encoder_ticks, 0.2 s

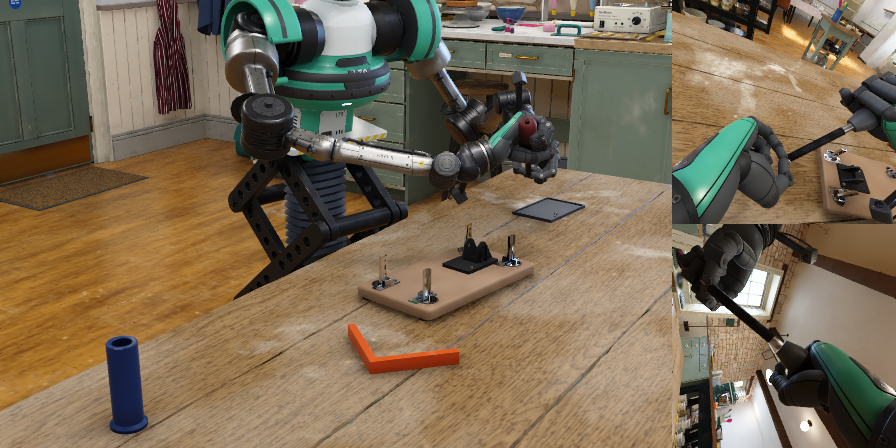R joints 69 33 -78 76 30 35 -13, 646 35 221, 80 59 -12, -38 65 66, 0, tips 35 63 103, 20 37 70, 6 35 70, -9 30 65, -21 29 64. L joints 17 33 -20 122 31 -59 85, 525 91 125, 23 -79 -57, -89 -41 21, 0, tips 18 -41 106, 19 -54 107, 7 -45 64, -10 -43 58, -22 -41 52. Torso joints 224. Base. Camera 1612 -1289 594, -73 60 -31, 64 77 -1
2835,2420,1159,2917,2388,2442,1905,0,35,63,103,20,37,70,6,35,70,-9,30,65,-21,29,64,2244,2426,1824,3432,2406,1372,3018,0,18,-41,106,19,-54,107,7,-45,64,-10,-43,58,-22,-41,52,224,0,0,2048

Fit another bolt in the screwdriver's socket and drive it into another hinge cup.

2834,2420,1160,2919,2390,2438,1906,0,35,65,102,21,44,55,6,42,57,-10,40,53,-22,39,50,2291,2455,1829,3372,2593,1361,2951,0,18,-44,104,19,-51,106,7,-45,65,-10,-43,57,-21,-41,52,224,0,0,2048
